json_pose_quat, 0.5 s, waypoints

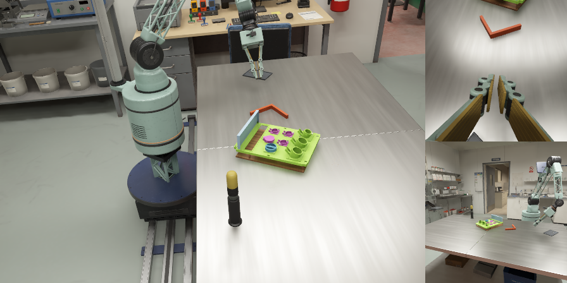R 383 -440 842, -49 -43 -76, -54 83 -13, 10. Base. Camera -1257 -1310 1708, 66 49 -57, 55 -83 -9
{"arm": {"position": [0.383, -0.440, 0.842], "rotation": [0.311, 0.244, -0.905, 0.155], "gripper": 0.010}, "base": [0.000, 0.000, 0.000]}

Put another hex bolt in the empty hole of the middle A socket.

{"arm": {"position": [0.527, -0.328, 0.822], "rotation": [0.408, 0.383, -0.804, 0.201]}}
